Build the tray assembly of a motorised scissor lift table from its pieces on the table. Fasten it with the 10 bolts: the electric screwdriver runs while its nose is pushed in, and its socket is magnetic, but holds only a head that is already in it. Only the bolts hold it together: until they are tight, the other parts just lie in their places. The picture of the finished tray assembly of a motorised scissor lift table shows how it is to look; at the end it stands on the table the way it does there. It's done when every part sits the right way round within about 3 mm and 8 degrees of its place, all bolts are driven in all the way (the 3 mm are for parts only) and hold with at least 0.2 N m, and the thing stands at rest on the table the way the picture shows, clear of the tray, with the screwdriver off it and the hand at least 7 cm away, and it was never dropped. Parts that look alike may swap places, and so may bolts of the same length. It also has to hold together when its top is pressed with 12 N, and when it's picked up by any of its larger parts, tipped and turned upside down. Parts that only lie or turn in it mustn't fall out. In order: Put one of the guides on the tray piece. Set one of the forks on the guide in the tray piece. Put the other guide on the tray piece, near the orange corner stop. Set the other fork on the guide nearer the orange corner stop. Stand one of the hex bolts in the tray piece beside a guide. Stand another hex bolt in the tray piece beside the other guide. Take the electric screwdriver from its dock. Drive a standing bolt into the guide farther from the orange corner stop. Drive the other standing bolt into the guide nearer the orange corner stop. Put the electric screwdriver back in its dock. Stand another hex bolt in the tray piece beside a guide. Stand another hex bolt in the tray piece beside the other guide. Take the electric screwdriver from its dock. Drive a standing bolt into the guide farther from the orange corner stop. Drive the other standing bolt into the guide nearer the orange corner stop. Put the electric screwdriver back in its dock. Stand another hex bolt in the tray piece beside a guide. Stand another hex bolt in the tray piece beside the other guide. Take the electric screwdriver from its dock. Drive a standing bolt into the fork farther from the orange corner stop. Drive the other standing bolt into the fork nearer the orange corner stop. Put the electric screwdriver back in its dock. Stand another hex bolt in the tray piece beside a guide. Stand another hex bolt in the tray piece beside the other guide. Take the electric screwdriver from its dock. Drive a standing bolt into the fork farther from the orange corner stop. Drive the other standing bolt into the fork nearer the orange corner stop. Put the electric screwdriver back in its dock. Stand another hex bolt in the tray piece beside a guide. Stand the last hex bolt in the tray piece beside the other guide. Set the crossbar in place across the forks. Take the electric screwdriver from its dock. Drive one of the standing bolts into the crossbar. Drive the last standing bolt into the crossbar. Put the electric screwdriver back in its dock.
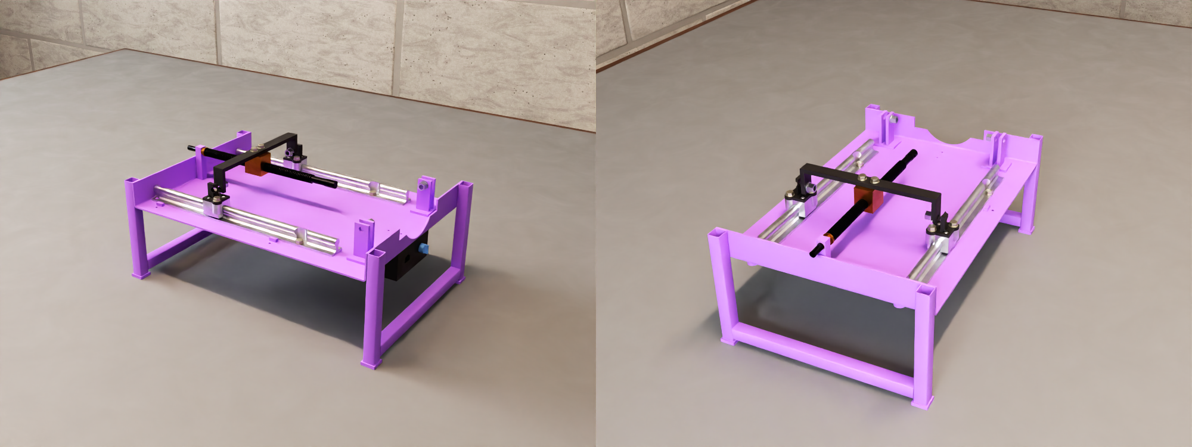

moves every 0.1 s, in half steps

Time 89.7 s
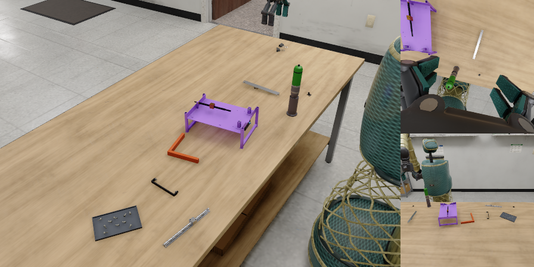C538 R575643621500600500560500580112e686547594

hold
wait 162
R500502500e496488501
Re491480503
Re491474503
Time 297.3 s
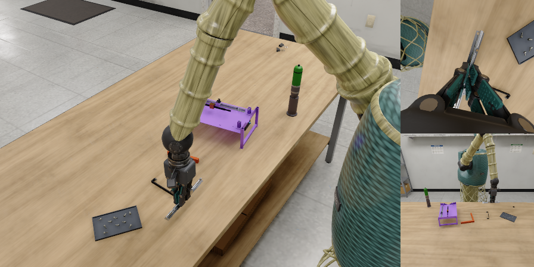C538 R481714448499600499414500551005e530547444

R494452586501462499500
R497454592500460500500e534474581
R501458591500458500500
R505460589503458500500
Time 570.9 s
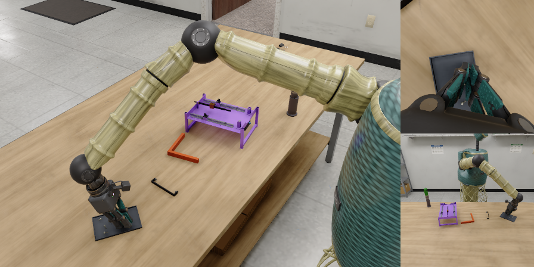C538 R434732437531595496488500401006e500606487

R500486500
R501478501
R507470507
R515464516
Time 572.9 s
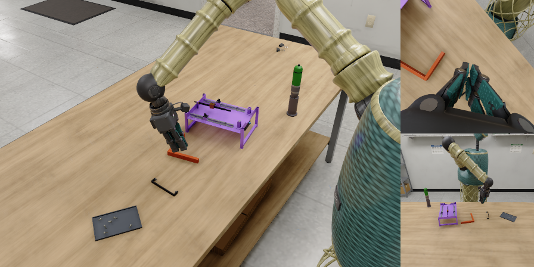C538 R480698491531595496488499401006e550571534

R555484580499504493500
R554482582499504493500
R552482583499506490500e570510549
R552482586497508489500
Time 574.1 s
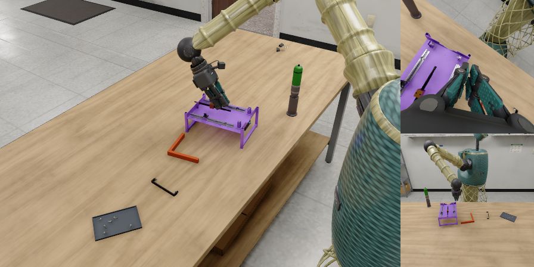C538 R519690542550584479467496406006e592579561

R574506559499508484500
R581510561498508483500
R577512554498508483500
R570516547499508484500
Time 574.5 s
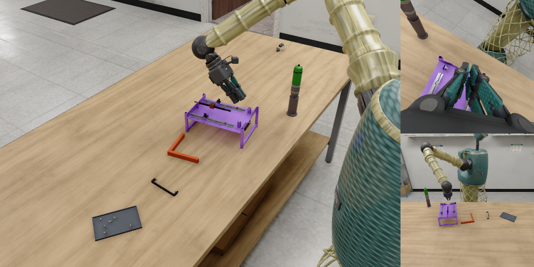C538 R535692555557577473461497408006e604583565

R557520539499506487500
R549524533499506490500
R539526526500504492500e515516507
R529524519500502494500
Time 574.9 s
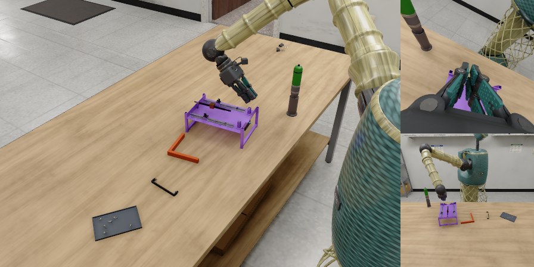C538 R547698562562572469456499410006e609587567

R517520512
R507520504501500499500
R501516499
R499508499
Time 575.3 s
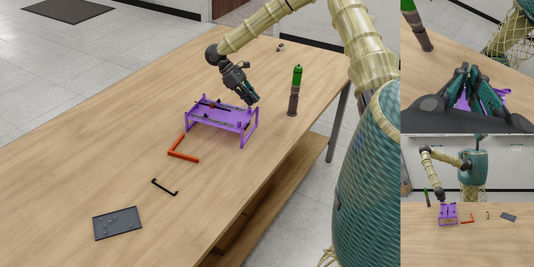C538 R549702564563572469456500410006e608589568

R501504499
hold
hold
hold
hold
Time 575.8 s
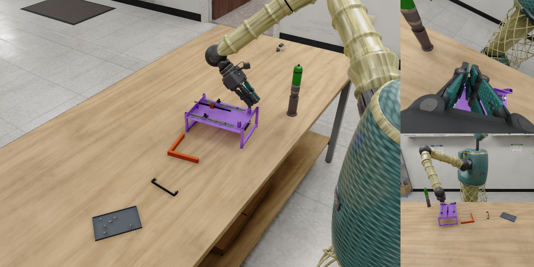C538 R549703564562572469456500410006e608589568

hold
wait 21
R500502500
R500506500
R500508500
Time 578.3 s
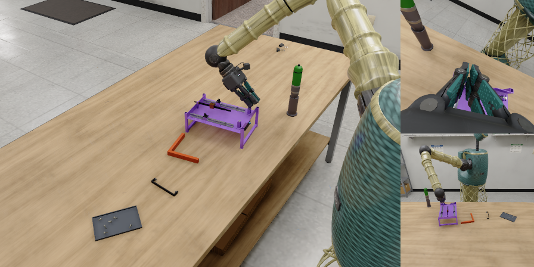C538 R549704564563572469456500410006e608590568

R500508497
hold
hold
hold
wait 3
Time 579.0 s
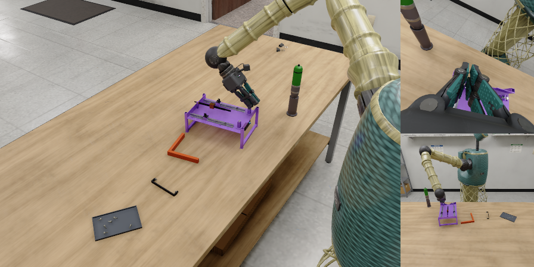C538 R549705564563572469456500410006e608591569

R500498500500500500514
R500498500500500500511
hold
hold
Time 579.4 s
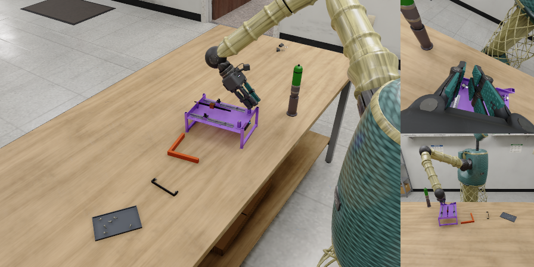C538 R549705564562572469456500410017e608591569

hold
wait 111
R500496497
R500490497500502500504
R501478501504504501500
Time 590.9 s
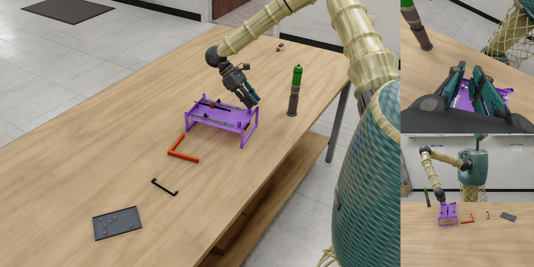C538 R549704564562572469455500411022e608590568

R506468506508508500500
R510458507513512502500e526464486
R511450509517516503504
R514444509521518505500
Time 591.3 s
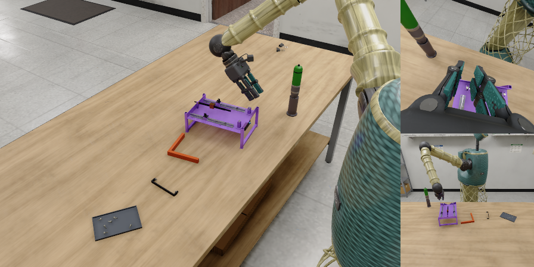C538 R551694566557576471446508416025e613582565

R515442510523520503500e521422458
R517440512521522505506e493396435
R520444512521524505500e472380413
R521444513521526505500e466386407
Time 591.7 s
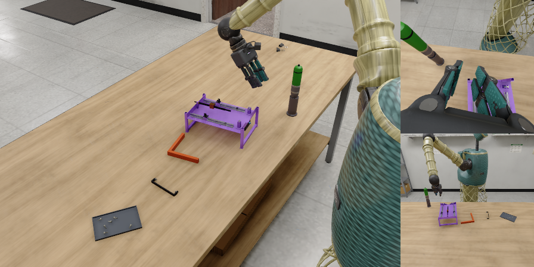C538 R556682570550583474432519430031e613560551

R522444512523526506506e471400406
R529440516524528508500e471406398
R536438523524534508500e471412392
R545438529525538509505e472420391
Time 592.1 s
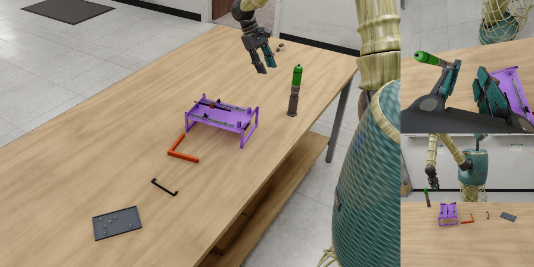C538 R563669574539590479416526453041e606538528

R553442532527542510500e478430393
R562448532528546512506e482442401
R569460531527546513500e487458421
R572478531525546515505e491470442
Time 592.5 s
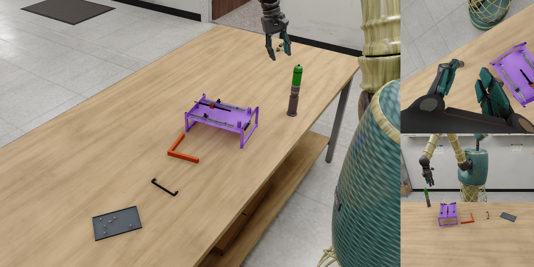C538 R575659580525596486404524485048e603526508

R573498530522548515500e495480460
R569516525518546516504e499492479
R562526521515544516500e503500494
R552536519512540513503e504504510
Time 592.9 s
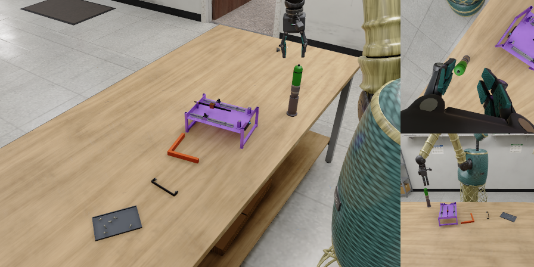C538 R592663587508600495404509528062e603523503

R539548518511532512500
R527558513508526509500e508514534
R520560509505520509500e503518538
R513560504503514506500
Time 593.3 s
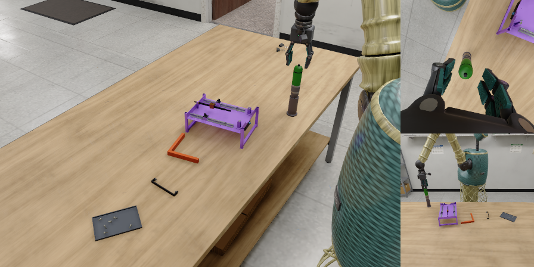C538 R598676590500600499411501545061e605527510

R507556502503506503500
R503552503503502500505
R500550500
R499544499
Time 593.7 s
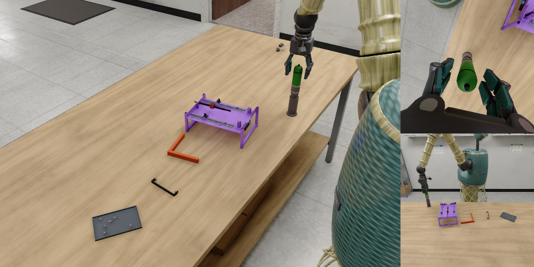C538 R598687590500600500412500547067e605532519

R499538499
R500532497501500501497
R499524496
R499518496500500500500
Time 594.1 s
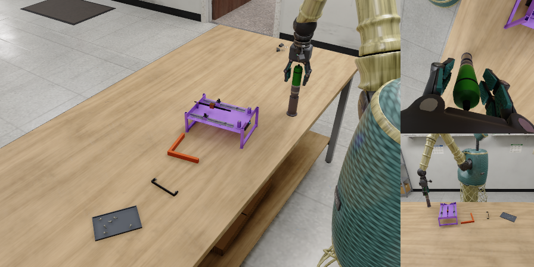C538 R598694590499600501412499547063e606535524

R500512497
R501506499e493504504
hold
hold
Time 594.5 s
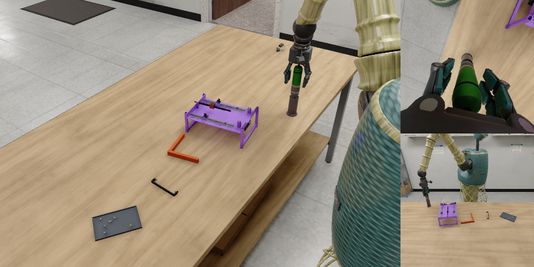C538 R598696590500600500412500547063e605536526

hold
hold
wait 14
R500500500500500500460
R500500500500500500460
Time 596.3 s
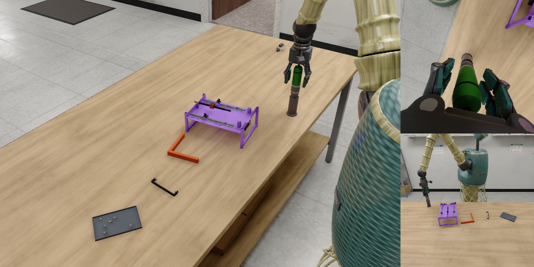C538 R598696590500600500412500547063e605536526

R500498497500500500460
R500498497500500500464
hold
hold
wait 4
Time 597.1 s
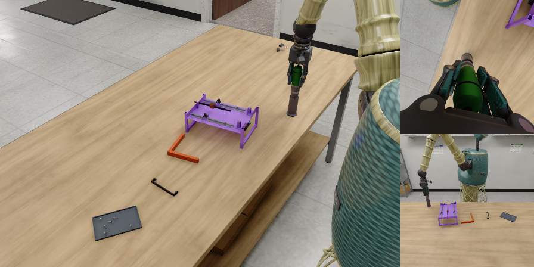C538 R598696590500600501412499547035e605536526

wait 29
R501494499
R500488500
R500478500
R500466497
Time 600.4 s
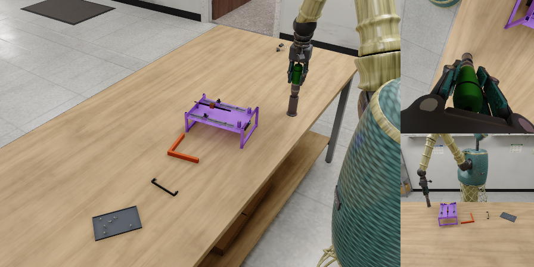C538 R598694590500600500412500547035e605535524

R499458496
R499452496
R499446499
R501442499e501476460
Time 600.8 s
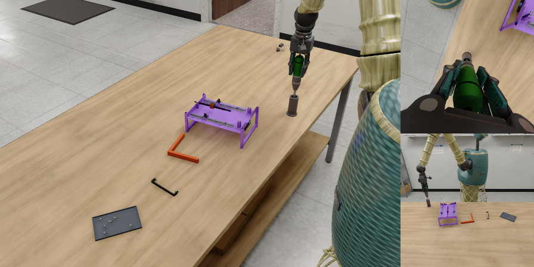C538 R598683590500600500412500547035e606531517

R504438501
R503436500e495478457
R500436497e487478454
R492434494
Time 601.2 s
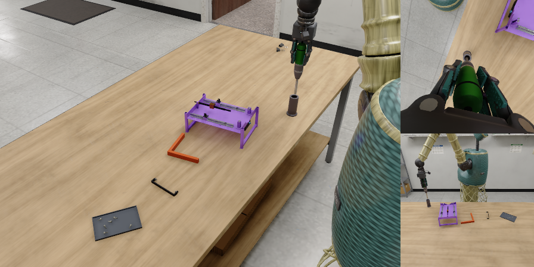C538 R598669590500600500412500547035e605525508

R479436490e484480452
R469438485e456484448
R455442482e442488445
R441448479
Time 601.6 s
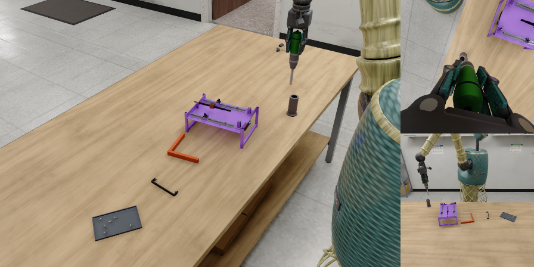C538 R590656587500600500412500547035e597521496

R431458475e458492454
R424468470
R419480467
R416488462e458502462
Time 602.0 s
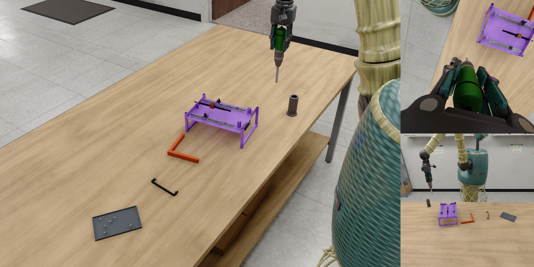C538 R572651580500600500412500547035e588520487

R417500457
R422512456501500501500
R429520458e459506478
R437528461
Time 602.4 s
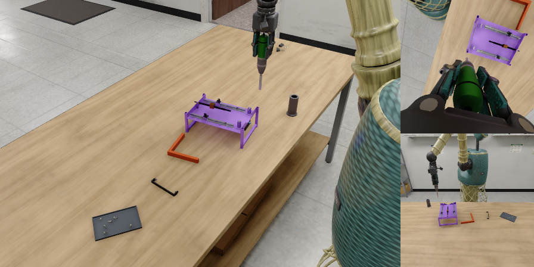C538 R557654572500600501412499547035e577521480

R448536466
R461540471
R474536478e480512505
R483530486
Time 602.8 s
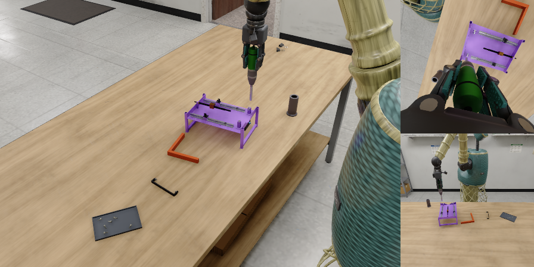C538 R547664566500600501412499547035e571524480

R489524491
R496518496
R501510499
R503504497
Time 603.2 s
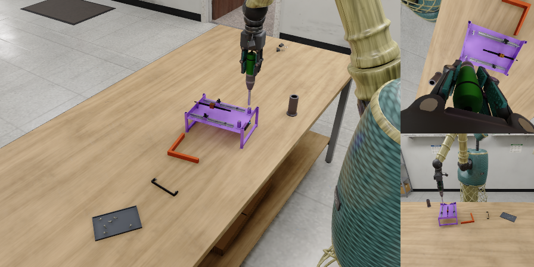C538 R546668565499600501412499547035e570525483

R501500496
hold
hold
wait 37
R503500500
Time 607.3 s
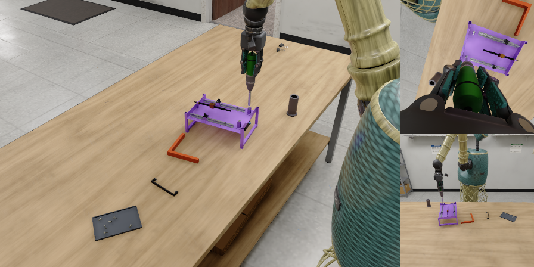C538 R546668565499600501412499547035e570525483

R506502500
R506506500
R503506500
R501506499e493504501
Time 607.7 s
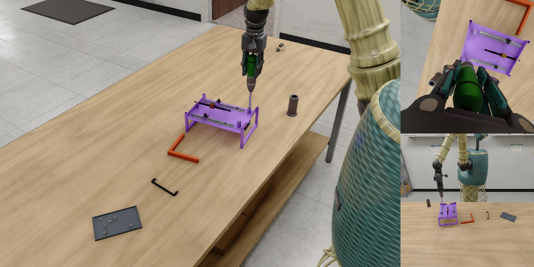C538 R547670565499600501412499547035e570526485

R500504497
R500506497
R500510497
R501510499500500500500
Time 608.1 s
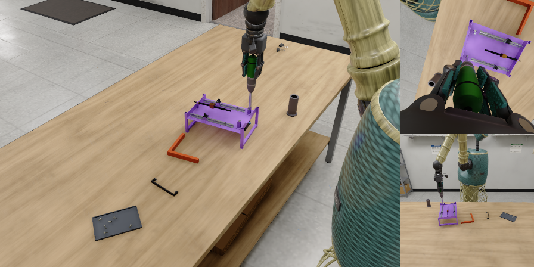C538 R547671565499600501412499547035e569526485

hold
R499506499
hold
hold
